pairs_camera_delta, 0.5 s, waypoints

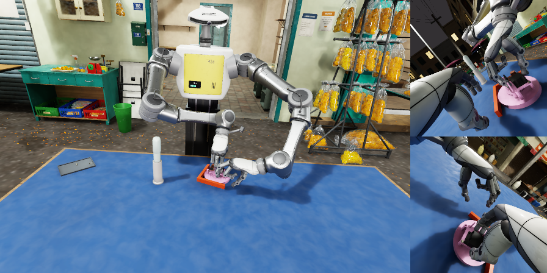R 72 142 1058, -4 90 43, -29 40 -87, 39, tips 14 23 134, 26 78 136, 7 78 135, -11 44 71. L 90 177 945, -53 71 46, 82 56 7, 60, tips 12 -13 134, 26 -89 136, 7 -88 136, -11 -43 71. Base. Camera 628, 5 -90 -43

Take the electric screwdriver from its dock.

R: position x=+2 y=-21 z=-10 rotation rx=-0.1 ry=+0.0 rz=-0.1 grip=-1 thumb thumb_x=+0 thumb_y=+0 thumb_z=+0 index index_x=+0 index_y=+0 index_z=+0 middle middle_x=+0 middle_y=+0 middle_z=+0 ring ring_x=+0 ring_y=+0 ring_z=+0 | L: position x=+0 y=+0 z=+0 grip=+1 thumb thumb_x=+0 thumb_y=+0 thumb_z=+0 index index_x=+0 index_y=+0 index_z=+0 middle middle_x=+0 middle_y=+0 middle_z=+0 ring ring_x=+0 ring_y=+0 ring_z=+0 | base forward=+0 left=+0 turn_left=+0.0
